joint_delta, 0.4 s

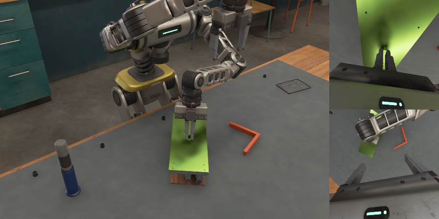R joints 120 12 -83 62 -69 115 -123, 461 -57 418, 0 0 -100, 0 100 0, 110. L joints 65 -7 -75 82 -128 91 -141, 418 -148 88, 20 -18 -96, 67 75 0, 7. Torso joints 358. Base. Camera 998 -710 785, -64 50 -59, 61 79 1

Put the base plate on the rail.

L501500500500501500500513 B500500500
